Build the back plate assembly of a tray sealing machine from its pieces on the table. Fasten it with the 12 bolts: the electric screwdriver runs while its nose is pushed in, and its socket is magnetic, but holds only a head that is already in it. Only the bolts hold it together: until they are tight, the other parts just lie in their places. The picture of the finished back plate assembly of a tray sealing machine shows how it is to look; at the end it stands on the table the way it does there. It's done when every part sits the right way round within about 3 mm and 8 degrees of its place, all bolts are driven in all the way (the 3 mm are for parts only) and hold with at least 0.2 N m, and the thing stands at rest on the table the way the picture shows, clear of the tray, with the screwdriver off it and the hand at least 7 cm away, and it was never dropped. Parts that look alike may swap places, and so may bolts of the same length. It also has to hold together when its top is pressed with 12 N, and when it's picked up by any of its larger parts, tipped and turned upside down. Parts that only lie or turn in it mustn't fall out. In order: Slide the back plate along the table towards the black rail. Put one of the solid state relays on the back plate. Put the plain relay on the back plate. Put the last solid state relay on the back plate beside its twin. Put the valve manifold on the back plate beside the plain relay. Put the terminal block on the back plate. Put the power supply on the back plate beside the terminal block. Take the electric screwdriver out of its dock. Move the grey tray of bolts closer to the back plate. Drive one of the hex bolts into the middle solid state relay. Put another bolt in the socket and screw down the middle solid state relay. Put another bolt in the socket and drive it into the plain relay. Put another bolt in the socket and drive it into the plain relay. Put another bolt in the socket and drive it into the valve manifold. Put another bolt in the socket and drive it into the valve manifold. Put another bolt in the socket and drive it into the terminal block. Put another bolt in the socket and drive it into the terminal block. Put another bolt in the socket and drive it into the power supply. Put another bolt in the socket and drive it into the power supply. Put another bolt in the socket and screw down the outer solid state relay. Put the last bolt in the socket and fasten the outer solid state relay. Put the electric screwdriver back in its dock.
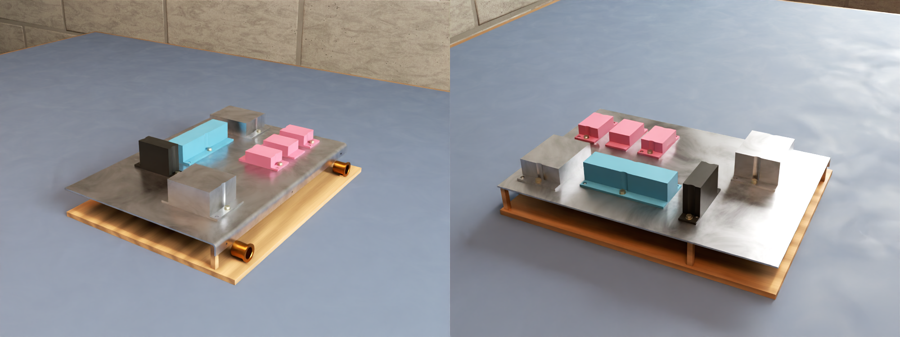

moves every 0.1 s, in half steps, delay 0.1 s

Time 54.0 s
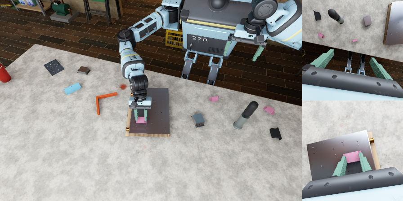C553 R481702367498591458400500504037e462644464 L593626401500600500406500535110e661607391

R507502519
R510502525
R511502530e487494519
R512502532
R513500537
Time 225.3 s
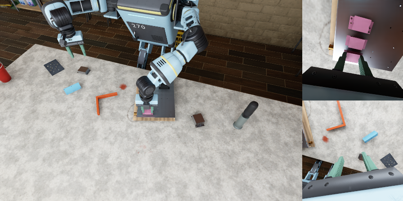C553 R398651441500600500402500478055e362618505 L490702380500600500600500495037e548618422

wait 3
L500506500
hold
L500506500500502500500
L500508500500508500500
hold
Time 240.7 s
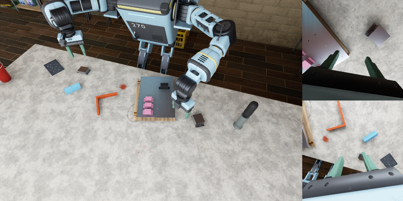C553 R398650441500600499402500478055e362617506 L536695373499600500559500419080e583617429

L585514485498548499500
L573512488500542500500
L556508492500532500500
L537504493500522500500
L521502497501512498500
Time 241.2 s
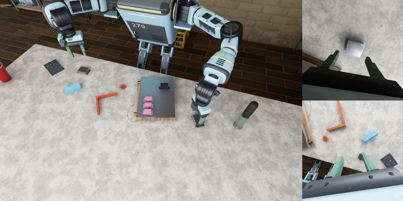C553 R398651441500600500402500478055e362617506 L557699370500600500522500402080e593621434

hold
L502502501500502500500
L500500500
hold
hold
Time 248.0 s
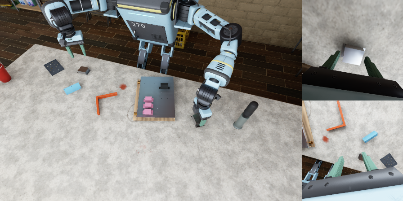C553 R398650441500600499402500478055e362617506 L559707370500600500521500402075e593624433

L501514498
L500508500
L500504500
L500502500
hold
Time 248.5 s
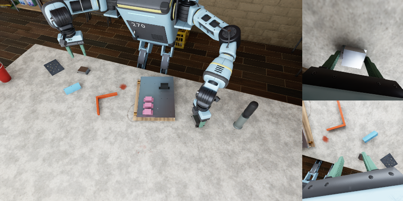C553 R398651441500600500402500478055e362617505 L559711370500600500521500402075e592626433

L500500500500500500460
L500500500500500500460
L500500500500500500460
L500500500500500500460
L500500500500500500490
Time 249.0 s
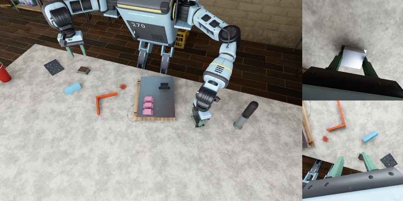C553 R398651441500600500402500478055e362617505 L559711370500600500521500402056e592626433

L500500500500500500490
L500500500500500500490
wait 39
R502500501499500498500
R505500497497500495500 L500494500
R510500494496498491500 L500484500
R519500493496496482500 L498468499
R523500492494496476500 L498454501
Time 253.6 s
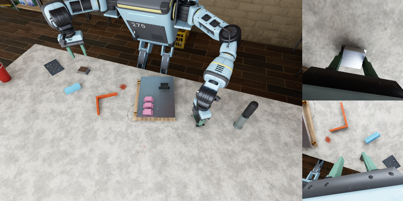C553 R399651440505600498403505477055e362618506 L559709370500600500521500402056e592625433

R528500489491496471500 L490444506501498502500
R531500485490494466500 L478440513504496507500
R533500484488494466500 L462442519505496512500
R533498484488494466500 L447448527508494517500
R533498484488494466500 L434456536511492522500
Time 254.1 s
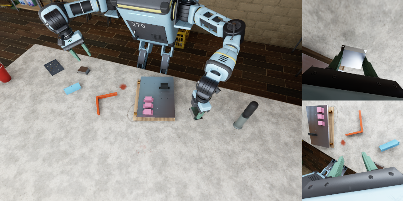C553 R408650436534593490409530471055e360624508 L553694373494600503524504403056e595620435

R533498484488494466500 L425460542512490524500e505488505
R533498486488496466500 L424462544512490524500
R531496485486496465500 L425462542512490526500
R531498485486496465500 L422464544512488526500
R531494485486496465500 L418458544514488524500
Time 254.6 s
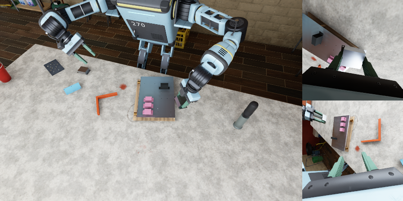C553 R417650432563576483425554462055e359632510 L532683385470595511530521407056e597618437

R531494485488496468500 L422460545514492524500e498494499
R531494485486496467500 L422462545514492524500
R531494485486496465500 L422462544514490524500
R531494485486496465500 L422462544516490525500
R529492485484498467500e504542499 L421458541516492525500e491500494
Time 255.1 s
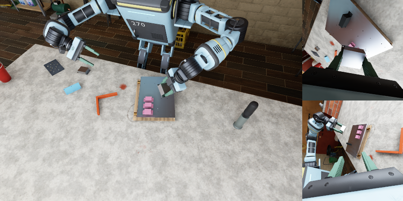C553 R425648428584549478447569451055e361643511 L510673397449583520532540414056e597617436

R526494486486498467500 L423458542516492525500
R526492488486498467500 L422456544517492523500
R526486486484498467500 L423452542516492525500
R526494486486498467500 L424458544517494523500e484502490
R526492486486500465500 L424458544519494524500
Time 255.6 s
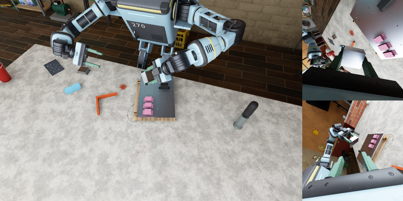C553 R432646424595518475470574440055e364655510 L489661409430566527527560424056e593618434

R525492490484500467500 L425458540519494524500
R523494490484500467500 L426458538519494524500
R524494488486502467500 L428460537517494523500
R526494486487502470500 L433464536515494521500e471508486
R530492489490500477500e552544485 L435474534514496518500
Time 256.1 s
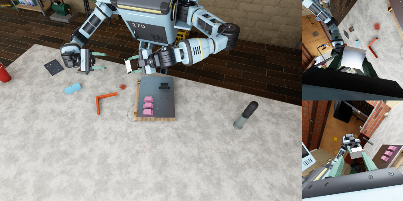C553 R439644420595484474493571430055e374670508 L468650420416544532516576437056e587621430

R532490490493500481500 L438486531511498513500
R534492488495500488500 L446500525506498508500
R536486491497500495500 L451502520
R533488492 L460510518
R527490493 L470512513
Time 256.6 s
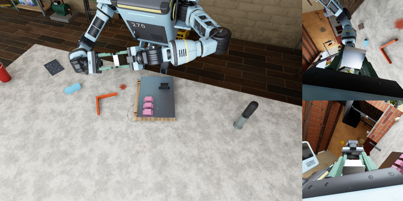C553 R449641417593471476502568426055e384678504 L452648427412535533511581442056e577623426

R520494493 L479510509
R513496497 L488504505
R506498500 L495500503
hold
L502500501502500501500
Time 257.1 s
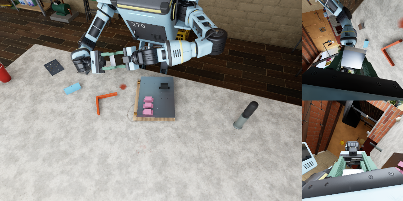C553 R452640416593471476502568426055e386678502 L448650429412535533511581442056e572623425

hold
hold
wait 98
R498500501 L502498501
R489502503 L509496496
R478506505 L519492493
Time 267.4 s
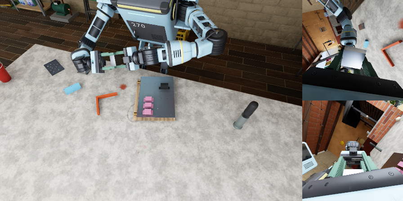C553 R452640417593471476502568426055e386678502 L449650429412535533511581443056e572624425

R465510507501500504500 L530488489498500501500
R456514511503500511500e466482518 L540488488494502500500e534490511
R449516513505500522500 L546494490486506498500
R446516515508500533500 L545504493474512495500
R450518518512500547500 L540518498460520494500
